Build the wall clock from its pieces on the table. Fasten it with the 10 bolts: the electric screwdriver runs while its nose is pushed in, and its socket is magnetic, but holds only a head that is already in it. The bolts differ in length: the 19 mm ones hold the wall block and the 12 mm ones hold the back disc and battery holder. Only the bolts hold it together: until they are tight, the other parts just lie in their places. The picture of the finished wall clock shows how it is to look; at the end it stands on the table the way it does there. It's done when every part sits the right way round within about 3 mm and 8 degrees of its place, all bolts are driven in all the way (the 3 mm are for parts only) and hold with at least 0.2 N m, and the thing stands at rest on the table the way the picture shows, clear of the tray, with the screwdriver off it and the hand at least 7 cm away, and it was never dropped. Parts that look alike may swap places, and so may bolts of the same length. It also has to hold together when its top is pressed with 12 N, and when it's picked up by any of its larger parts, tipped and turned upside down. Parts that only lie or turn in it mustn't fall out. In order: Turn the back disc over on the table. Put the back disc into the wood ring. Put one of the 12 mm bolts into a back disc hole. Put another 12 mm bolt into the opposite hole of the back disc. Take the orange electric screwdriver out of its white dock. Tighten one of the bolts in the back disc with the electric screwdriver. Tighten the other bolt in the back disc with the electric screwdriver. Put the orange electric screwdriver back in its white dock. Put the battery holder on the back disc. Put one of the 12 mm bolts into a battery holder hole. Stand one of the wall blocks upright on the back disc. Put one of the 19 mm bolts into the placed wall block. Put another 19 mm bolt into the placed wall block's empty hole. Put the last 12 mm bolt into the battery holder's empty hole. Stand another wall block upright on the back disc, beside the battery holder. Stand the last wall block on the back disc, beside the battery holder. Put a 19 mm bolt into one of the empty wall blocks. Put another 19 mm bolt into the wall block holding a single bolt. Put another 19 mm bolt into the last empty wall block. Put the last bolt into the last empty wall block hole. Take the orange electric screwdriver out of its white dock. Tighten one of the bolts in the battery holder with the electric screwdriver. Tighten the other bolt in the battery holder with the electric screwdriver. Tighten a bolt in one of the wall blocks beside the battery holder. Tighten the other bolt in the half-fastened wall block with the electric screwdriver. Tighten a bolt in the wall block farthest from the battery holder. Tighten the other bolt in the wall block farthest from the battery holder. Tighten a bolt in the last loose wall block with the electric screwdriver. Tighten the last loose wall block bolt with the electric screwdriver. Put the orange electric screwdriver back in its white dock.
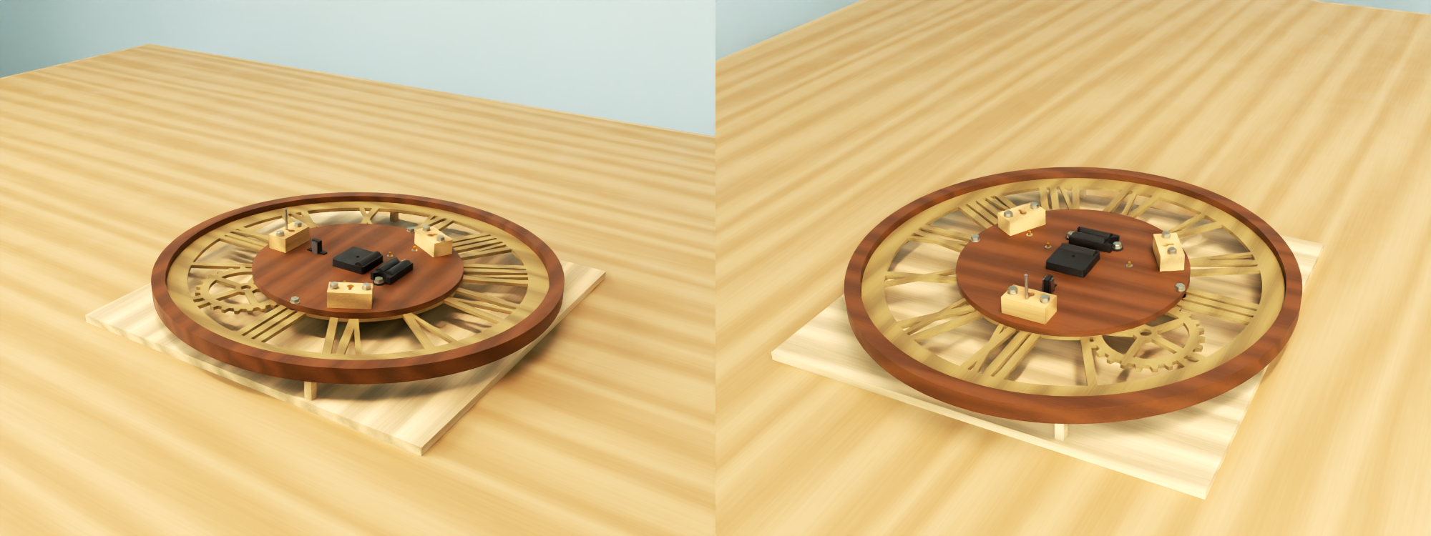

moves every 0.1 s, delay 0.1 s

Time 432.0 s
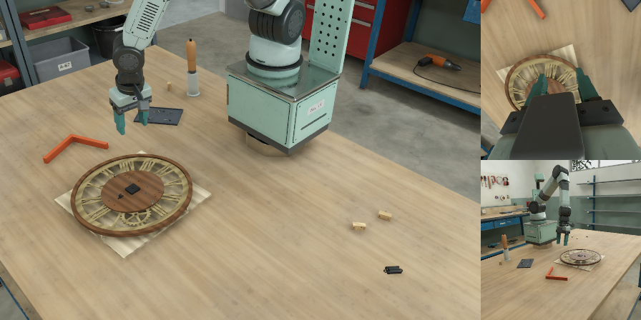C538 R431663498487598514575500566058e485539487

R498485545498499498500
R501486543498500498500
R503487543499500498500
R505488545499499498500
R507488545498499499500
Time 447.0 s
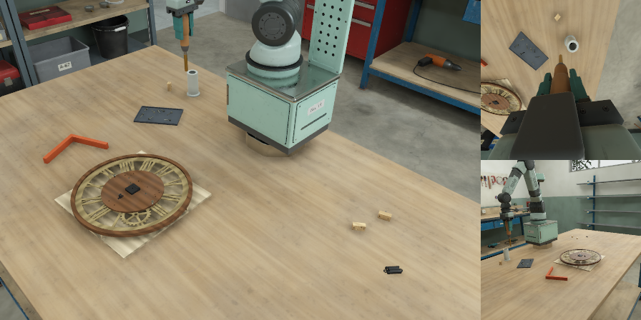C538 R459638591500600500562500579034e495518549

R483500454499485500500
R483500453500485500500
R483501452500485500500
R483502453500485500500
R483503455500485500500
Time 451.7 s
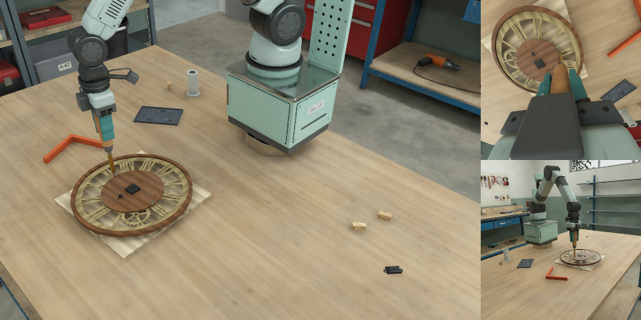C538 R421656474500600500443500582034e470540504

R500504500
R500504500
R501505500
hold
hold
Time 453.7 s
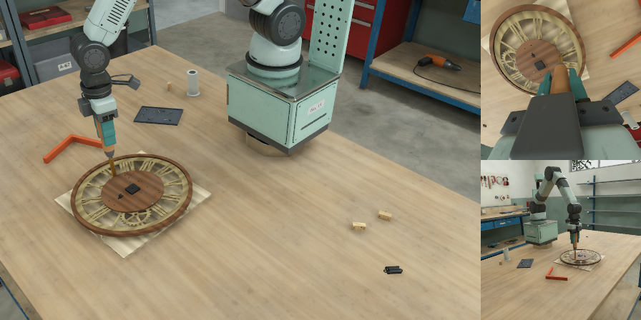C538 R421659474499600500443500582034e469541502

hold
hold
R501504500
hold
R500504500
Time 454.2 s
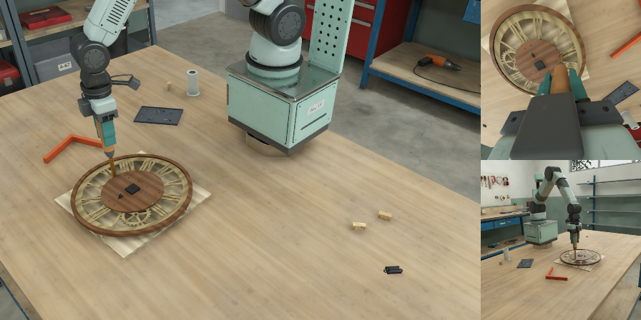C538 R421660474499600500443500582034e469541502

R500504500
hold
R501504500
hold
R501504500
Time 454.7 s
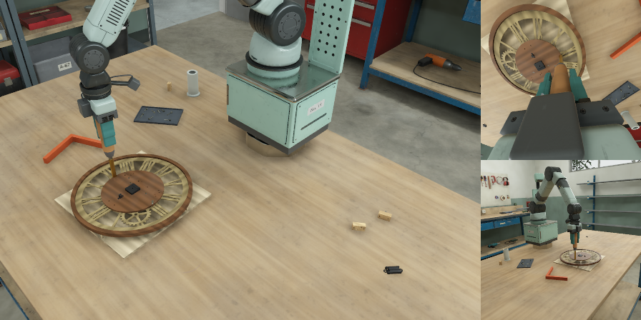C538 R421660474500600500443500582034e469541502

hold
R501504500
hold
R500504500
hold
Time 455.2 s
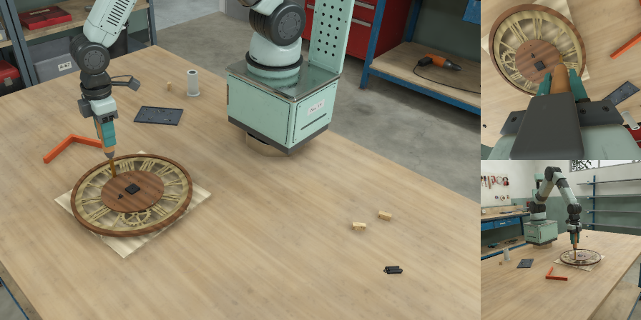C538 R421660474499600500443500582034e469542502

R501504500
R501504500
hold
hold
R501504500
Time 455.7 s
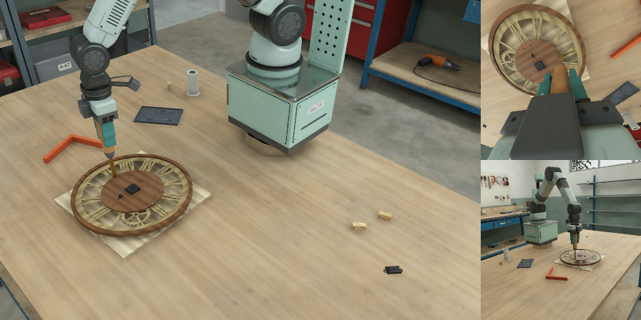C538 R421660474499600500443500582034e469542502

hold
hold
hold
hold
hold
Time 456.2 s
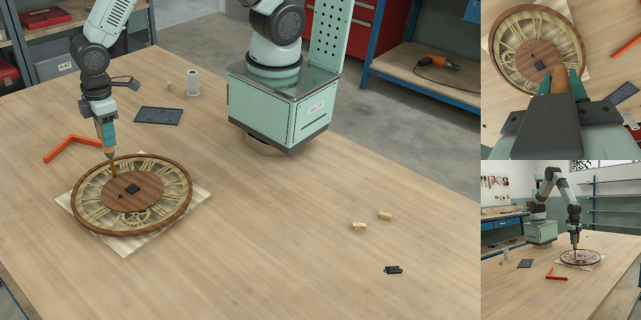C538 R421660474499600500442500582034e469542502

hold
R500502500500499500500
R500486500500493500500
R499469500500487500500
R499473500500489500500
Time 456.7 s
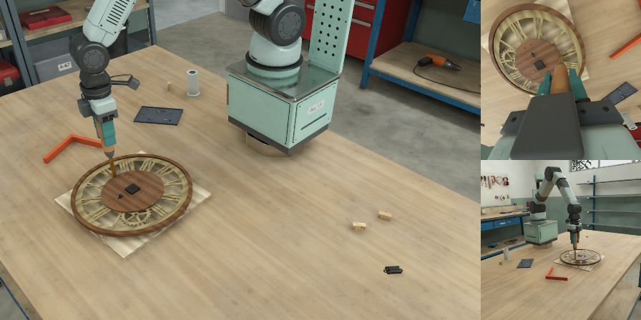C538 R421658474499600500439499579034e470541503

R500489500
hold
hold
hold
hold
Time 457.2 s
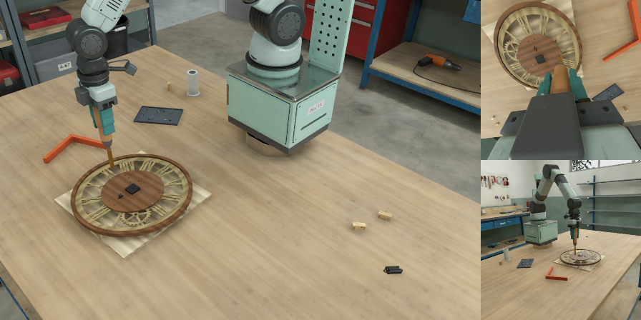C538 R421651474499600500432500573034e472537505

hold
hold
hold
hold
hold
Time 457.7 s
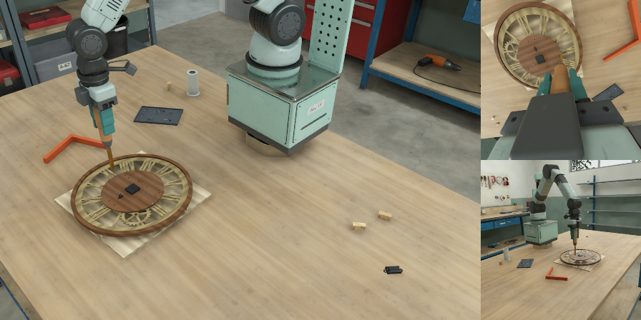C538 R421651474499600500432499573034e472537505

hold
hold
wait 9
R501498499
R502497498
R508496493
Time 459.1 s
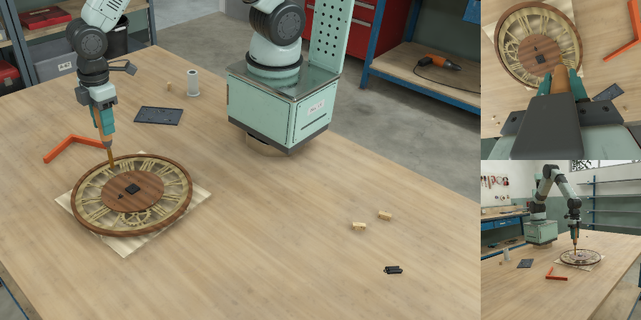C538 R421651473499600500432499573034e472537505

R518495487
R526495480
R531496474
R533501471500500499500
R534505468
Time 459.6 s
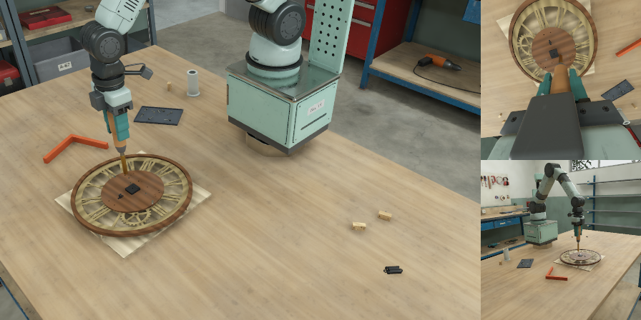C538 R434650464499600500432500573034e478534502

R530508471
R526510475
R519509483
R511506491
R504503496
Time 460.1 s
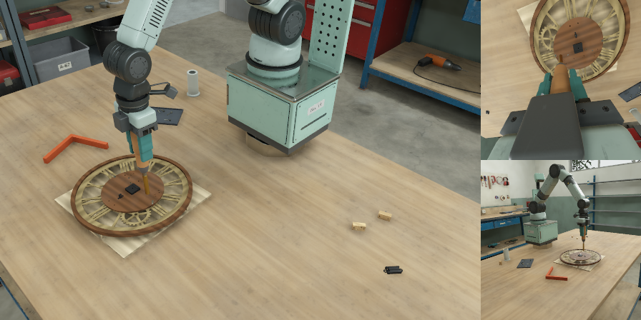C538 R448654451500600500432500573034e484535493

hold
hold
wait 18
R502500498
R506503494
R507504493
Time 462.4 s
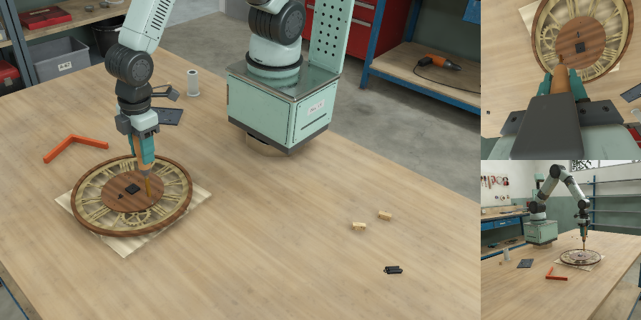C538 R449655450500600500432500573034e484536492

R504504496
R500504499
R500505500
R500504500
R500504500
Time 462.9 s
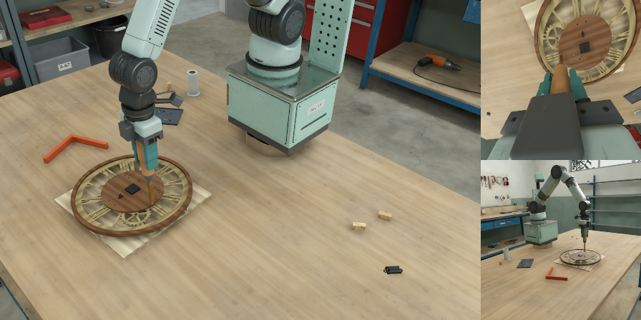C538 R450658448500600500432500573034e484537489

R501505500
hold
hold
R500503501
hold
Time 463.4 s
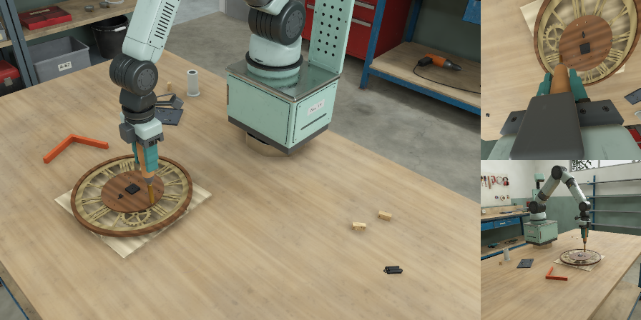C538 R450659448500600500432500573034e484538489

R501504501
hold
hold
hold
R500504500
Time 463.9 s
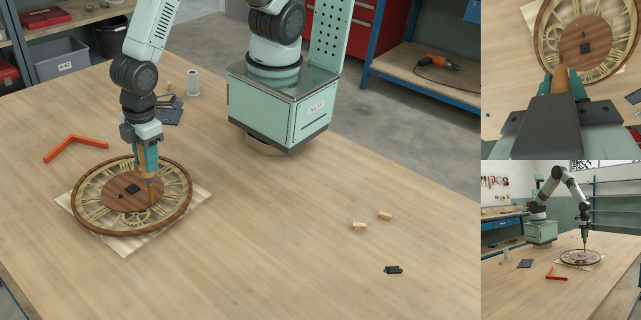C538 R450659448500600500432500573034e484538489

hold
hold
hold
R501503501
hold
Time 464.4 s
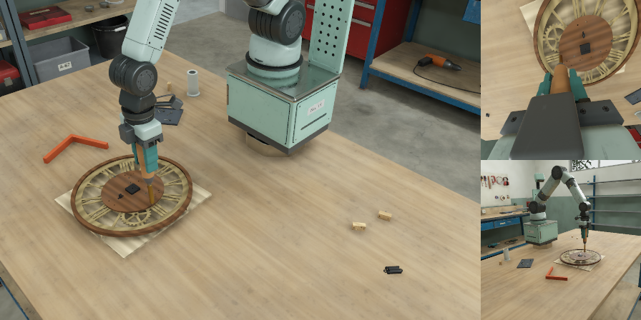C538 R450659448500600500432500573034e484538489

hold
hold
hold
hold
R500504500
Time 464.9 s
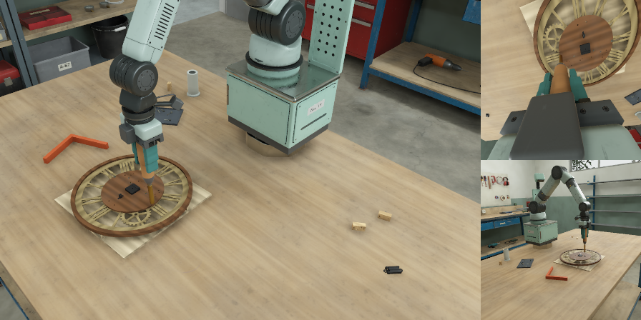C538 R450659448500600500432500573034e484538489

hold
hold
R500504500
hold
hold
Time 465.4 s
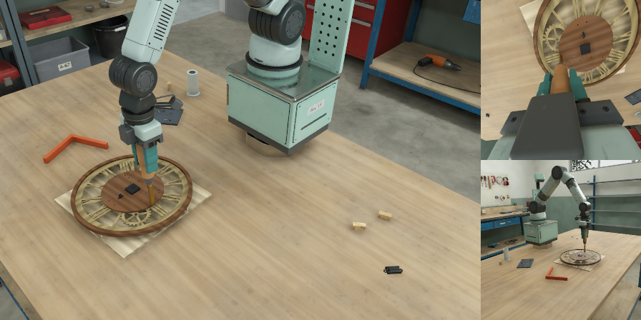C538 R450660448500600500432500573034e484538488

hold
hold
R500504500
hold
hold
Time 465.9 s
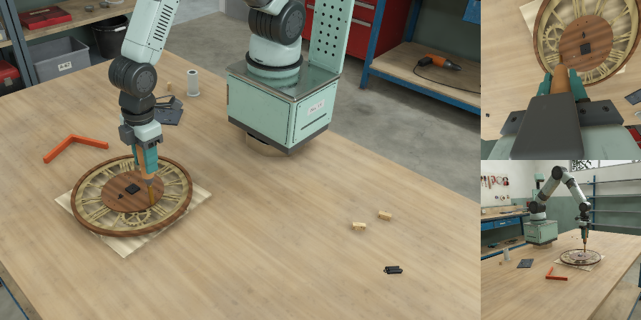C538 R450660448500600500432500573034e483539488

hold
R500504500
hold
hold
R500504500
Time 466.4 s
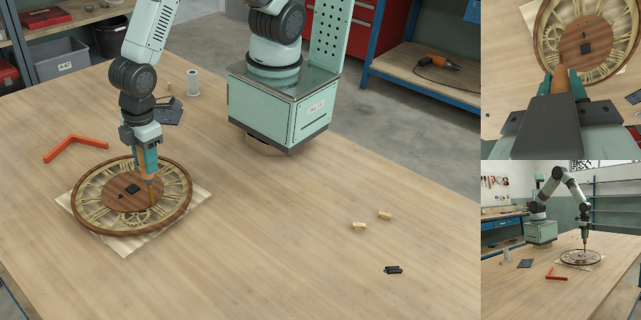C538 R450660448500600500432500573034e483539488

hold
hold
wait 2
R500504500
hold
hold
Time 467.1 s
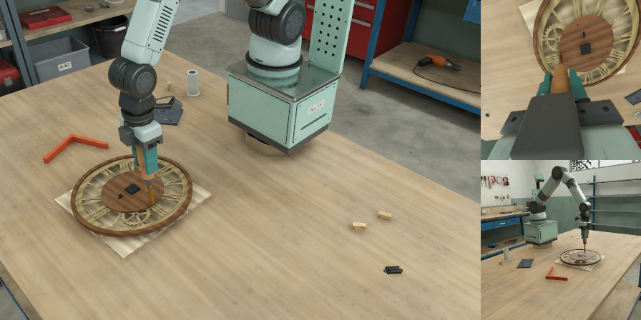C538 R450661448500600501432500573034e483539488

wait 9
R500502500499499500500e503501496
R501486501499493500500
R501468501500487501500
R500472501500490501500
R500487500500496500500
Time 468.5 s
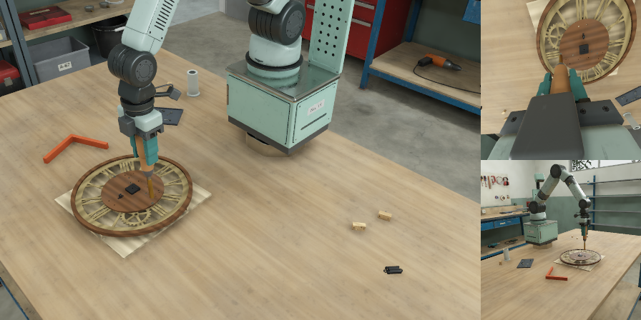C538 R450654448500600500425500566034e486535490

hold
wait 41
R500498501
R499497503
R497495509500503500500
R495491519500507500500
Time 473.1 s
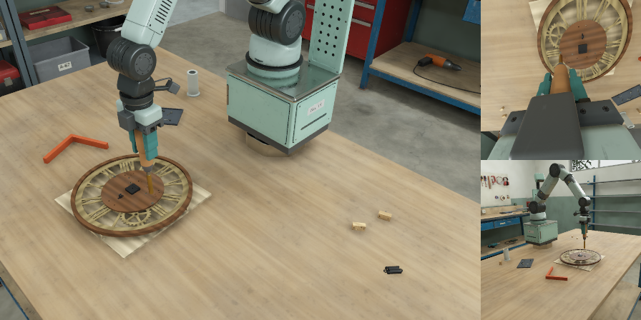C538 R450651449500600500422500563034e487533492

R493488530500510500500
R492488540500513500500
R493489545500515500500
R494490547500515500500
R495490548500515500500
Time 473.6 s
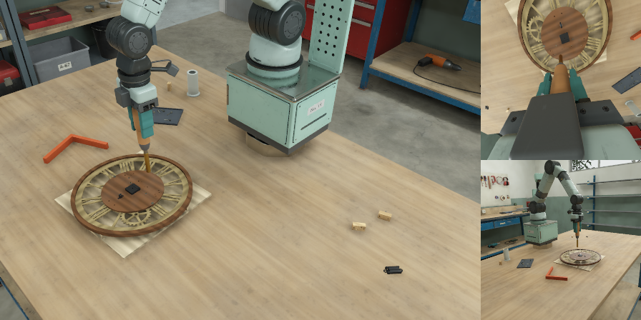C538 R446646466500600500437500578034e489527502

R497491549501516499500
R498492550501516500500
R499494548500515500500
R499494548500515500500
R500494549501516500500
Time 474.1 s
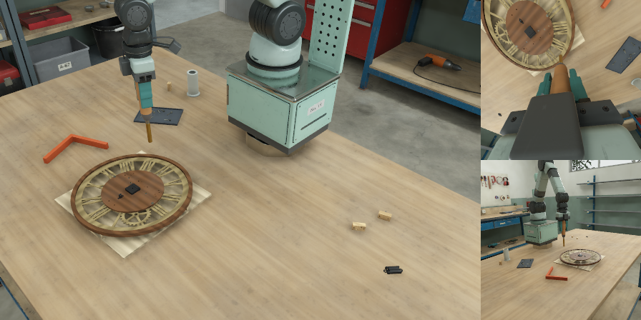C538 R444642493500600499462500593034e492521515

R502494549500516500500
R504494548500515500500
R505494549501515500500
R504494548501516500500
R504494548500516500500
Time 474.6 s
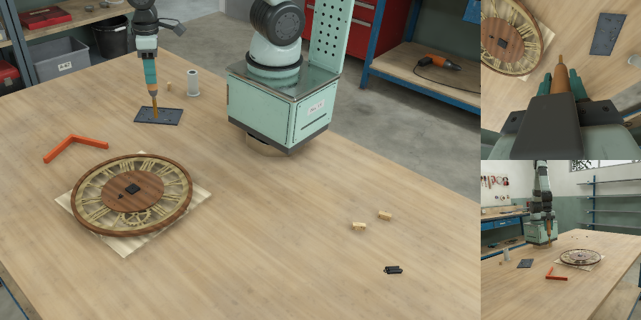C538 R445639519500600500491500600034e496517525

R506495549500515499500
R507496550500515500500
R509497549500515500500
R511498548501515500500
R512498547501515500500
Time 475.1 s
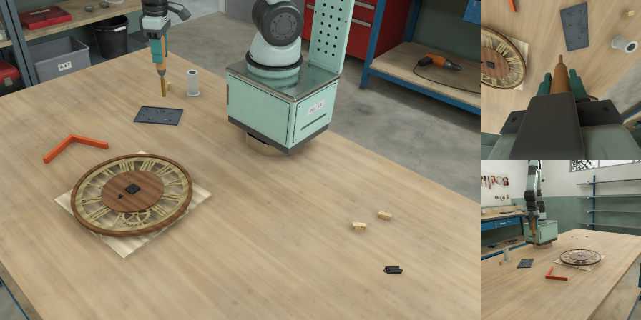C538 R447637546500600499520501598034e499516534

R512498547500515500500
R512498548500515500500
R512499546501514500500
R513500548501514500500
R513501546500514500500
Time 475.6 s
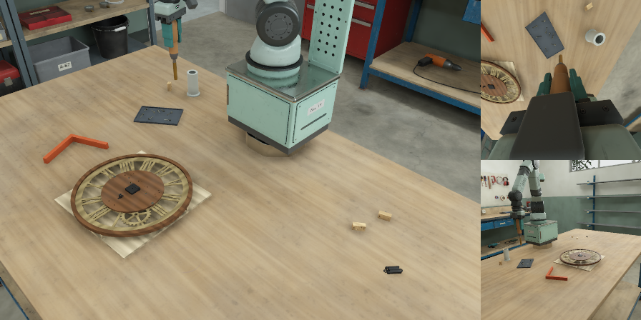C538 R453636573500600500547500588034e497516541

R515502546500514499500
R515504542500513500500
R515506537500511500500
R512506529501509500500
R507504518501505500500
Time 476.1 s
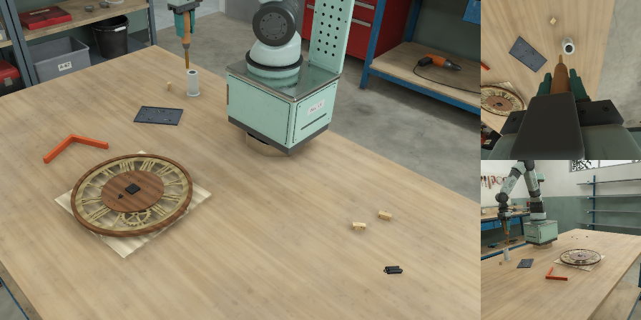C538 R461638596500600499567501574034e492520551

R503502508500502500500
R501500503500501500500
hold
hold
hold
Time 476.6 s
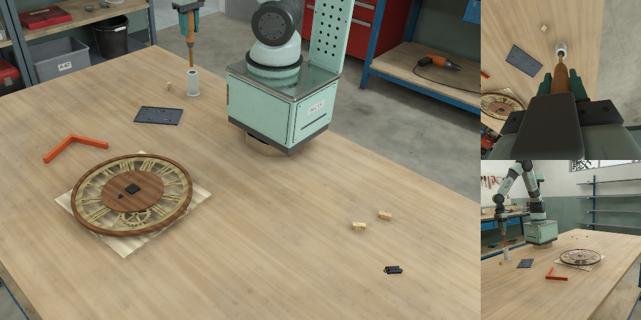C538 R462640602500600500571500571034e490521554

hold
R500500500
R500502500
R501505500
R501510500
R501515499
R500519499
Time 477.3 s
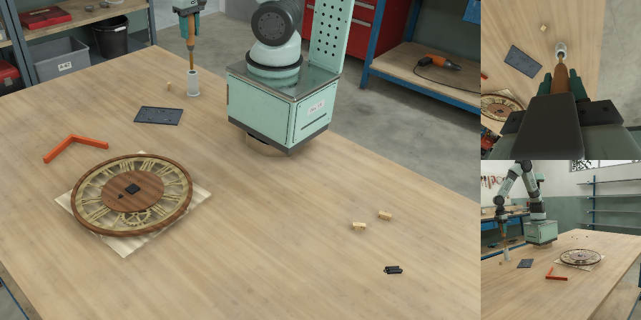C538 R463643602500600500571500571034e488522555

R500521500
R500523500
R501526500
R501526500
R500523499
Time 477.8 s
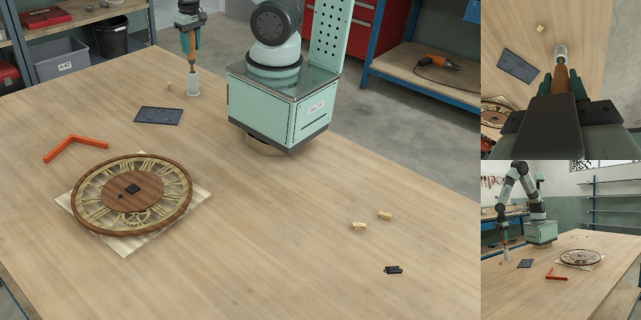C538 R463657602500600500571500571034e481528562

R500518499
R500514500
R499509500
R499506501
R500504500
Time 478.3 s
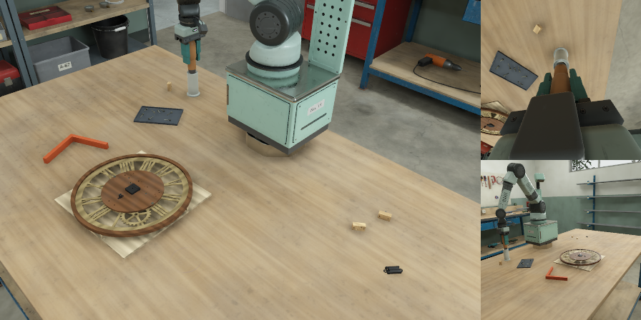C538 R463665601500600500571500571034e477533568

hold
hold
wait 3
R500501499499500500524
hold
hold
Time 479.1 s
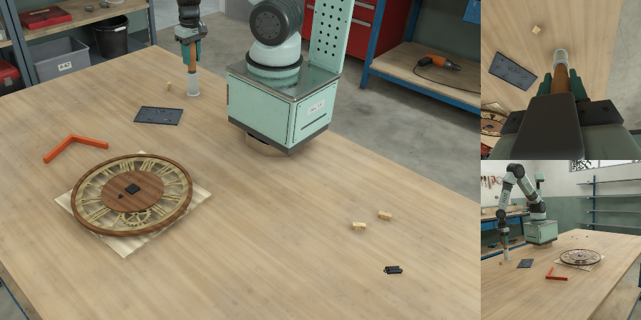C538 R463666602500600500571500571037e477534568

hold
hold
R500500501
R500498501
R501491501
R501481500
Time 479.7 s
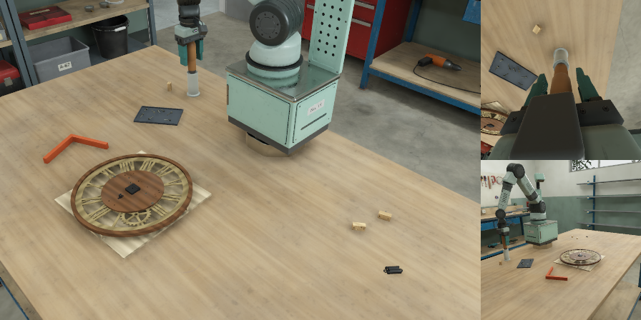C538 R463665602500600500571500571058e477534568

R500472500
R500464500
R500463500
R500465500
R500475501
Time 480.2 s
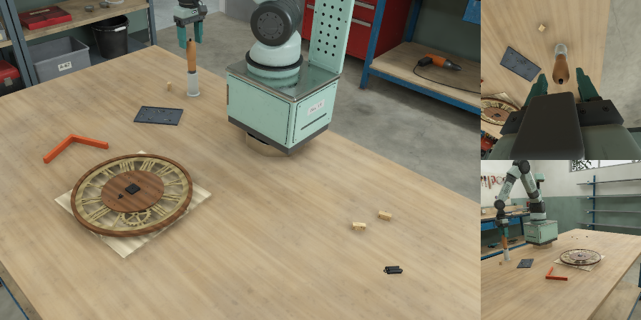C538 R463648602500600500571500571058e484525559

R500486501
R500493500
hold
hold
hold
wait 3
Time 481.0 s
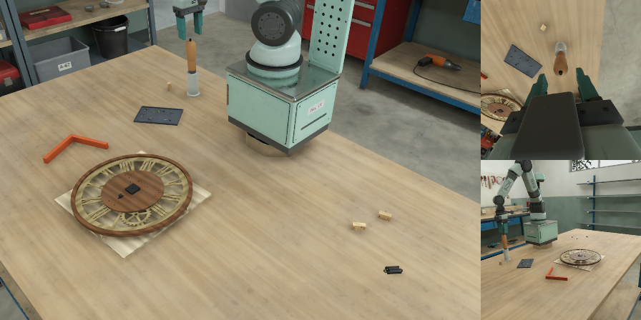C538 R463642602500600500571500571058e489522555

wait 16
R499500500
R497499499500499500500
R492498495501497500500
R483497488501494499500
R473497481501491499505
R467498476501489499500
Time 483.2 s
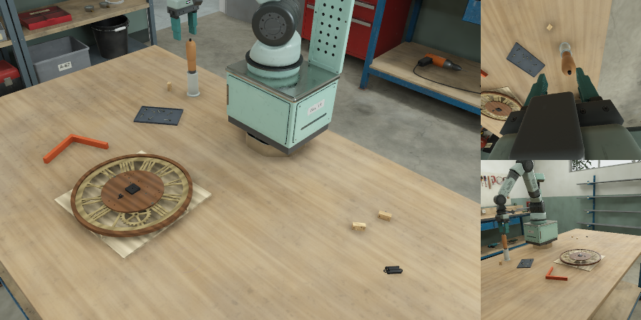C538 R457641598501600501566499575058e488522553

R463500471501487499500
R463501469501487499497
R465502468501487499500
R468503465501488500500
R470504462501488500500
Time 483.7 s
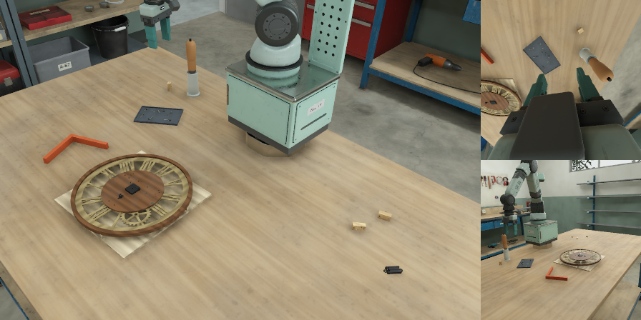C538 R438641581502600503546496589060e482524544

R472503461501488500500
R474503459501488500500
R475505456501487500500
R478507456500487500500
R481506457500489500500
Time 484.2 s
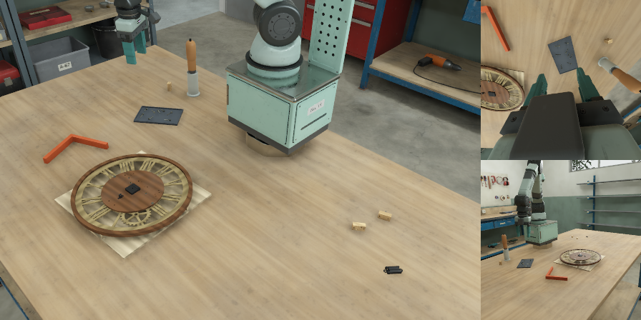C538 R425644558502600506524494597060e477527533

R484506455501489500500
R486505453501488500500
R488505453500488500500
R489505453500489500500
R491505452500489500500
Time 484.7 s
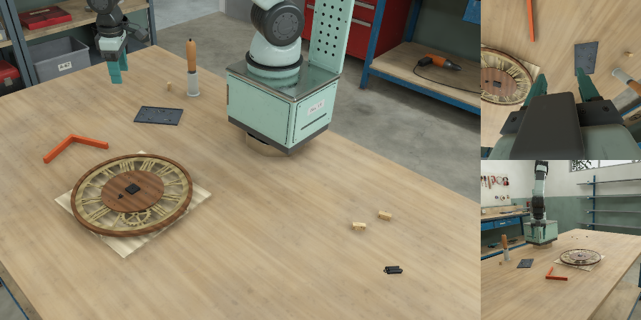C538 R418647535501600507505493600060e474530522

R495506452500489500500
R498507453501490500500
R499506452501489501500
R501506452500489500500
R504506452500490500500
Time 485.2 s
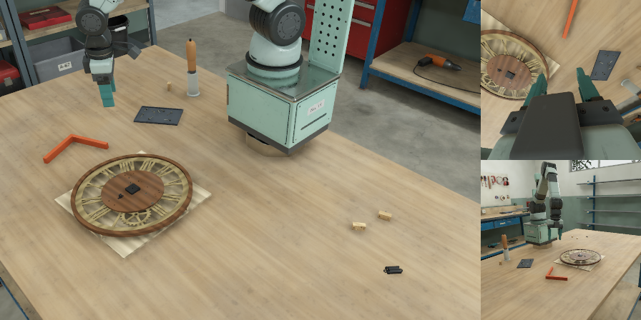C538 R416650506499600508482491598060e474533510

R507505451500490500500
R510507453500490500500
R513508453499490500500
R515508453499490500500
R515507454500490500500
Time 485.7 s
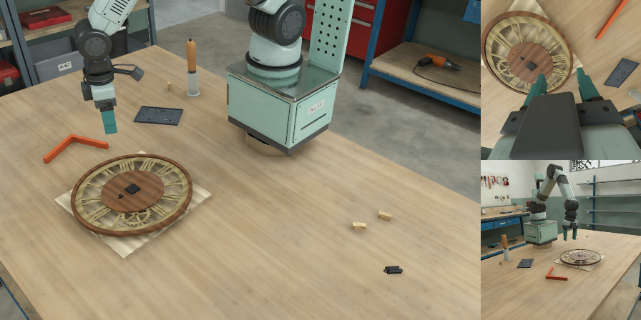C538 R422654480497600508464492593060e477537498

R516507456500490500500
R518507455500490500500
R520507457500490500500
R523508458499490500500
R525508459499490500500
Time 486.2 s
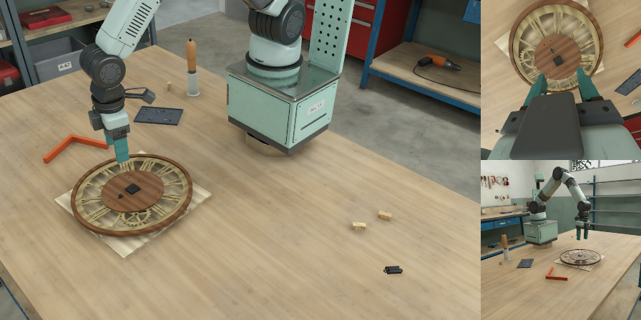C538 R433658456496600507447492584060e482541487

R525507462500491500500
R528507461500491500500
R530508463499491500500
R533508464499491500500
R535509466500491500500
